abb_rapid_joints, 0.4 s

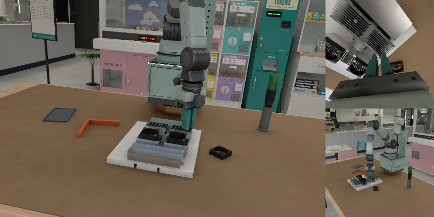R joints -10 45 10 122 -29 15 -7, 376 93 85, 0 0 -100, -79 61 0, 14. Camera 1210 152 428, -93 -17 -33, -20 98 7
MoveAbsJ [-9.5,45.0,10.4,121.9,-29.3,15.1,-6.9], vmax, fine, tool0;
g_MoveTo 14.0;

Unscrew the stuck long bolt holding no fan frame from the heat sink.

MoveAbsJ [-6.9,40.2,13.7,123.0,-27.6,19.4,-8.5], vmax, fine, tool0;
